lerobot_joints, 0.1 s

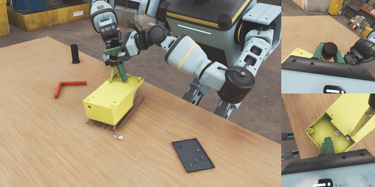R joints 145 52 -122 121 -70 40 154, 461 -138 109, 9 55 -83, 99 -16 1, 0. L joints 105 18 -66 108 -134 49 42, 547 -123 268, 49 -80 -33, -81 -56 15, 32. Torso joints 336. Base. Camera 1160 668 656, -61 -61 -51, -71 70 0
{"right_j1.pos": 144.5, "right_j2.pos": 52.4, "right_j3.pos": -122.5, "right_j4.pos": 120.6, "right_j5.pos": -70.2, "right_j6.pos": 39.6, "right_j7.pos": 154.0, "right_grip.pos": 0, "left_j1.pos": 105.2, "left_j2.pos": 17.8, "left_j3.pos": -66.1, "left_j4.pos": 108.2, "left_j5.pos": -134.2, "left_j6.pos": 48.9, "left_j7.pos": 42.3, "left_grip.pos": 29, "t1.pos": 336.3, "forward.pos": 0.0, "left.pos": 0.0, "turn_left.pos": 0.0}

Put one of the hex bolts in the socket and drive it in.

{"right_j1.pos": 143.6, "right_j2.pos": 51.4, "right_j3.pos": -123.5, "right_j4.pos": 120.2, "right_j5.pos": -71.7, "right_j6.pos": 38.8, "right_j7.pos": 154.8, "right_grip.pos": 0, "left_j1.pos": 105.2, "left_j2.pos": 18.2, "left_j3.pos": -66.3, "left_j4.pos": 108.8, "left_j5.pos": -134.0, "left_j6.pos": 49.4, "left_j7.pos": 42.3, "left_grip.pos": 1, "t1.pos": 335.8, "forward.pos": 0.0, "left.pos": 0.1, "turn_left.pos": 0.0}
